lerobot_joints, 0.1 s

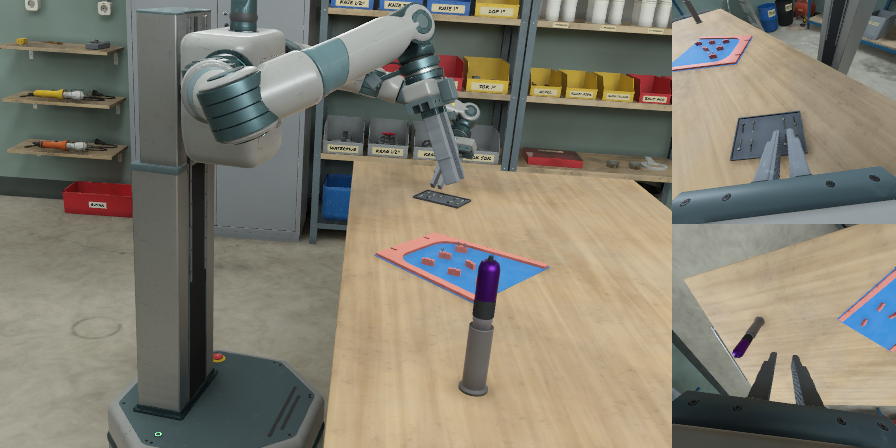R joints 100 67 -77 118 -100 99 -122, 585 -418 312, 40 -14 -90, 19 98 -6, 27. L joints 63 70 -78 66 -52 95 62, 497 517 38, -23 -67 -70, -94 33 0, 12. Torso joints 636. Base. Camera 641 -1649 632, -19 93 -33, 97 22 6
{"right_j1.pos": 100.4, "right_j2.pos": 66.7, "right_j3.pos": -76.6, "right_j4.pos": 117.6, "right_j5.pos": -99.5, "right_j6.pos": 99.1, "right_j7.pos": -121.9, "right_grip.pos": 21, "left_j1.pos": 63.2, "left_j2.pos": 69.8, "left_j3.pos": -78.1, "left_j4.pos": 65.5, "left_j5.pos": -52.3, "left_j6.pos": 94.7, "left_j7.pos": 61.7, "left_grip.pos": 9, "t1.pos": 636.4, "forward.pos": 0.0, "left.pos": 0.0, "turn_left.pos": 0.0}

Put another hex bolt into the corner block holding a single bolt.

{"right_j1.pos": 100.4, "right_j2.pos": 66.7, "right_j3.pos": -76.6, "right_j4.pos": 117.6, "right_j5.pos": -99.5, "right_j6.pos": 99.1, "right_j7.pos": -121.9, "right_grip.pos": 21, "left_j1.pos": 62.9, "left_j2.pos": 69.6, "left_j3.pos": -78.1, "left_j4.pos": 65.2, "left_j5.pos": -52.3, "left_j6.pos": 94.5, "left_j7.pos": 61.3, "left_grip.pos": 9, "t1.pos": 636.3, "forward.pos": 0.0, "left.pos": -0.2, "turn_left.pos": 0.0}
